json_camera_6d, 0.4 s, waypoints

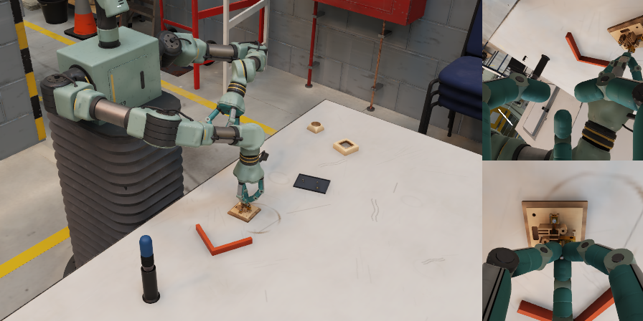R 20 121 1863, -3 81 58, 43 54 -73, 1, tips 0 -9 144, 7 4 143, -7 4 143. L -63 -76 1890, -29 93 -23, 61 37 70, 26, tips 0 21 132, 19 -10 132, -18 -10 133. Base. Camera 1204, 2 -83 -56
{"right": {"position": [0.020, 0.121, 1.863], "rotation": [0.902, -0.227, 0.367, 0.430, 0.535, -0.727], "gripper": 0.001, "thumb": [0.000, -0.009, 0.144], "index": [0.007, 0.004, 0.143], "middle": [-0.007, 0.004, 0.143]}, "left": {"position": [-0.063, -0.076, 1.890], "rotation": [-0.738, -0.063, 0.672, 0.608, 0.369, 0.703], "gripper": 0.026, "thumb": [0.000, 0.021, 0.132], "index": [0.019, -0.010, 0.132], "middle": [-0.018, -0.010, 0.133]}, "base": [0.000, 0.000, 0.000]}

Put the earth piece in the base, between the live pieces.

{"right": {"position": [0.019, 0.123, 1.865], "rotation": [0.902, -0.231, 0.366, 0.432, 0.538, -0.724], "gripper": 0.000, "thumb": [0.001, -0.005, 0.143], "index": [0.002, 0.001, 0.141], "middle": [-0.002, 0.001, 0.141]}, "left": {"position": [-0.063, -0.076, 1.890], "rotation": [-0.738, -0.063, 0.672, 0.609, 0.368, 0.703], "gripper": 0.026, "thumb": [0.000, 0.021, 0.132], "index": [0.019, -0.011, 0.132], "middle": [-0.018, -0.010, 0.133]}, "base": [0.000, 0.000, 0.000]}
